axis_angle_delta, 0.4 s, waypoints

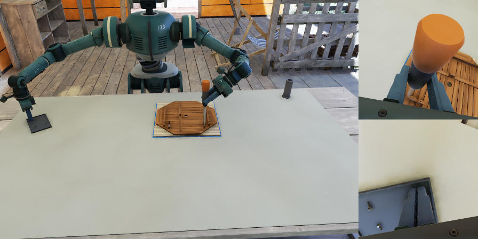R 376 -636 15, 0 0 -100, -85 -52 0, 2. L 520 256 173, 13 -78 -61, -99 -17 0, 29. Base. Camera 1610 95 793, -83 3 -55, 5 100 -1

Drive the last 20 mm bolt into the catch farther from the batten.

right position: 0.0 0.0 -0.1; gripper: 0.0
left position: -0.1 0.0 -0.9; rotation: 0.61 0.56 -0.57 0.1; gripper: 0.0
base: 0.0 0.0 0.0
